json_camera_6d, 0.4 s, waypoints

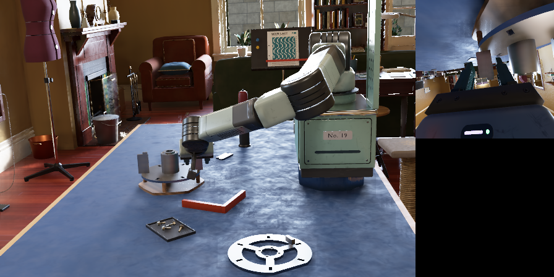R -33 62 1585, 0 34 94, -100 6 -2, 48. Camera 528, -5 -97 -25
{"arm": {"position": [-0.033, 0.062, 1.585], "rotation": [0.062, 0.937, -0.343, -0.998, 0.057, -0.025], "gripper": 0.048}}

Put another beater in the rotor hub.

{"arm": {"position": [-0.033, 0.057, 1.579], "rotation": [0.061, 0.937, -0.344, -0.998, 0.056, -0.025], "gripper": 0.048}}
